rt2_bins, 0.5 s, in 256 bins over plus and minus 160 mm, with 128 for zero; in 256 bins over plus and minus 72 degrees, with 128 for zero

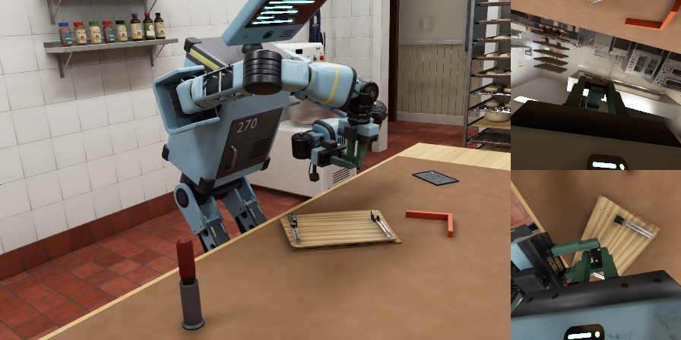R 483 -1 952, -11 2 -99, 98 -14 -12, 21. L 480 -2 946, 98 -14 -11, 14 99 -1, 37. Base. Camera 1176 -1210 1352, -64 71 -29, 75 65 -6

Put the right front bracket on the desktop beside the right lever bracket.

0 128 128 128 128 128 128 255 128 128 128 128 128 128 134 128 128 128
